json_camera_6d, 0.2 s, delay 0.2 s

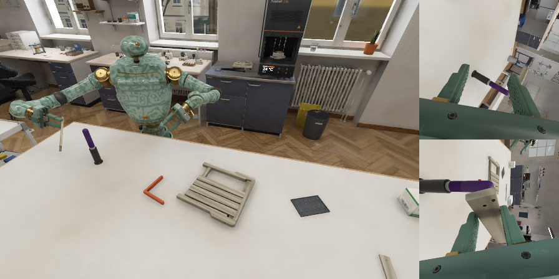R -796 -87 1063, 93 35 8, 34 -82 -46, 33. L -224 -74 1091, -69 71 -13, -37 -50 -79, 58. Base. Camera 823, 0 -81 -58
{"right": {"position": [-0.796, -0.087, 1.063], "rotation": [0.098, -0.460, 0.883, 0.342, -0.817, -0.464], "gripper": 0.033}, "left": {"position": [-0.224, -0.074, 1.091], "rotation": [0.621, 0.498, -0.605, -0.366, -0.497, -0.786], "gripper": 0.058}, "base": [0.000, 0.000, 0.000]}

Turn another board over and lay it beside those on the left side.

{"right": {"position": [-0.781, -0.158, 1.102], "rotation": [0.061, -0.669, 0.741, -0.112, -0.742, -0.661], "gripper": 0.023}, "left": {"position": [-0.238, -0.074, 1.074], "rotation": [0.551, 0.487, -0.677, -0.355, -0.598, -0.719], "gripper": 0.058}, "base": [0.000, 0.000, 0.000]}
